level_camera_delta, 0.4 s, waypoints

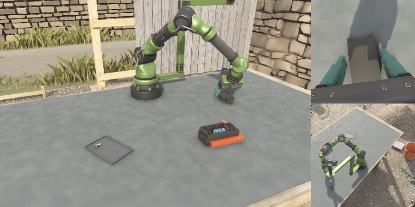R 349 460 1100, -6 82 57, 100 0 10, 76. Camera 493, 0 43 90, 100 1 0

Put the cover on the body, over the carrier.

R499504500500501500460
